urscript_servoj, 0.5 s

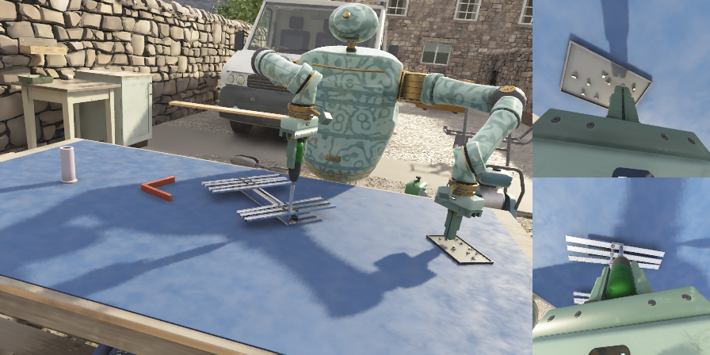R joints 110 0 -109 49 -100 98 -57, 616 -23 181, 0 0 -100, 96 -29 0, 34. L joints 104 58 -121 88 -107 73 -38, 514 398 32, 0 0 -100, -72 -70 0, 2. Torso joints 260. Base. Camera 1591 231 457, -90 -31 -31, -35 93 9
servoj([1.9261, -0.0057, -1.9029, 0.8544, -1.7507, 1.7179, -0.9974]) # right
rq_move(175) # right
servoj([1.8232, 1.0160, -2.1122, 1.5322, -1.8665, 1.2724, -0.6588]) # left
rq_move(251) # left
set_torso([0.260])
set_base([0.000, 0.000, 0.0000])

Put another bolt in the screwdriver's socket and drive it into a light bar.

servoj([1.9227, -0.0060, -1.9033, 0.8533, -1.7514, 1.7145, -0.9968]) # right
rq_move(198) # right
servoj([1.9077, 0.9389, -2.0786, 1.6973, -1.9242, 1.3809, -0.5159]) # left
rq_move(255) # left
